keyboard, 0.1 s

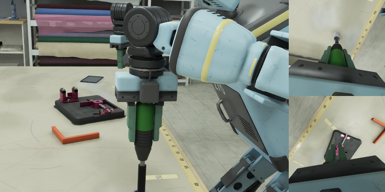R -81 267 1362, 1 100 0, -39 1 -92, 11. L 8 259 630, 0 100 -1, 98 1 18, 36. Base. Camera 488, 1 28 96, 100 -4 0

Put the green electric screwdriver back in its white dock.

L> a1 f14 w1 x36
